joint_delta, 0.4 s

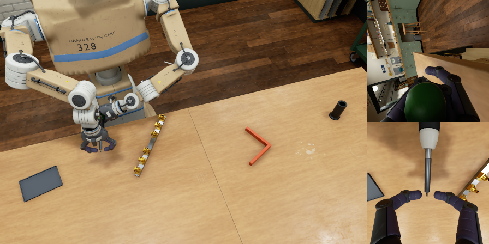R joints 106 5 -115 69 -72 21 79, 469 -141 94, 0 0 -100, 26 97 0, 22, tips 0 -20 130, 0 19 131. L joints 64 8 -93 86 -26 9 51, 288 -165 66, -22 -88 -43, 13 41 -90, 0, tips 0 2 139, 0 17 61. Torso joints 433. Base. Camera 1153 -101 1131, -54 24 -81, 39 92 1

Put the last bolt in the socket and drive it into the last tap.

R477585548560564440628502t500496501i500504500 L482576531647520401623500t500495499i496471460 T498 B500500500
